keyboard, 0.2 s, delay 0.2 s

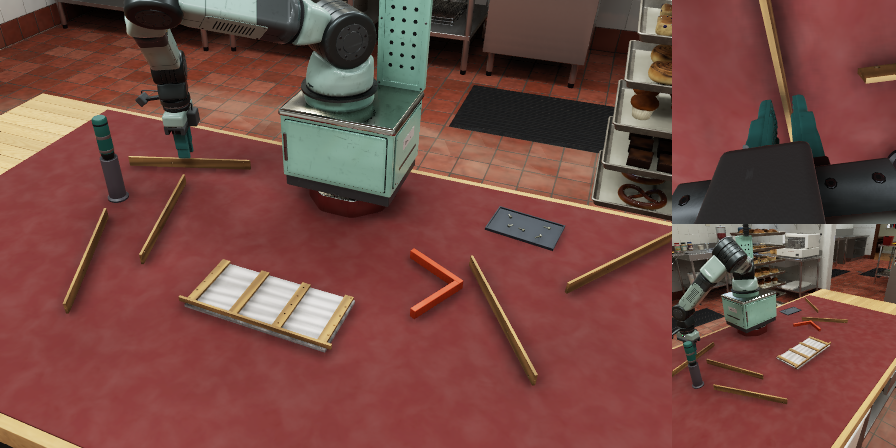R -378 762 1371, 1 100 7, -7 7 -99, 18. Camera 811, 0 59 81, 100 1 0

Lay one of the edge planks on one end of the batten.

> f5
